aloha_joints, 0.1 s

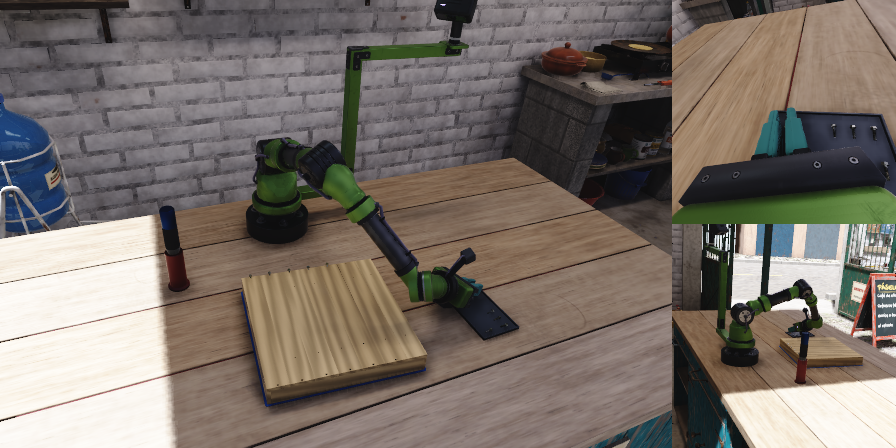R joints 1 65 30 80 32 62 36, 428 341 28, -24 86 -45, 97 26 0, 11. Camera 1088 -319 751, -76 35 -55, 39 92 5
[0.021, 1.129, 0.519, 1.395, 0.553, 1.086, 0.634, 0.12]

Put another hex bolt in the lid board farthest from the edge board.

[0.016, 1.143, 0.519, 1.390, 0.559, 1.075, 0.628, 0.12]
